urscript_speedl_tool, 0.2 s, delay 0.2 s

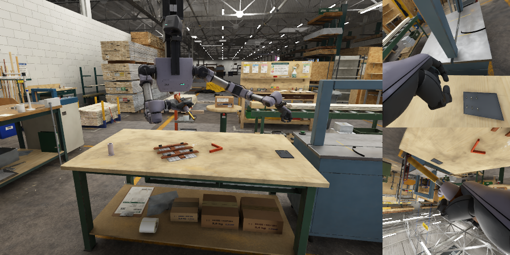R 6 160 1245, 82 -57 1, 46 68 58, 0, tips 35 62 104, 21 37 69, 5 36 69, -11 31 65, -25 29 62. L 734 388 1591, -1 98 -17, -91 -8 -40, 1, tips 15 -35 108, 22 -58 109, 5 -43 75, -11 -40 66, -27 -38 59. Base. Camera 1384, 0 26 97, 100 0 0

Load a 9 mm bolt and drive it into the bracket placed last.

speedl(in_tool([0.000, 0.000, 0.000, 0.00, 0.00, 0.00]), a=5) # right
rq_move(255) # right
set_thumb([0.000, 0.000, 0.000]) # right
set_index([0.000, 0.000, 0.000]) # right
set_middle([0.000, 0.000, 0.000]) # right
set_ring([0.000, 0.000, 0.000]) # right
set_little([0.000, 0.000, 0.000]) # right
speedl(in_tool([0.000, 0.000, 0.000, 0.00, 0.00, 0.00]), a=5) # left
rq_move(253) # left
set_thumb([0.000, 0.000, 0.000]) # left
set_index([0.000, 0.000, 0.000]) # left
set_middle([0.000, 0.000, 0.000]) # left
set_ring([0.000, 0.000, 0.000]) # left
set_little([0.000, 0.000, 0.000]) # left
set_base([-0.002, -0.007, -0.01])
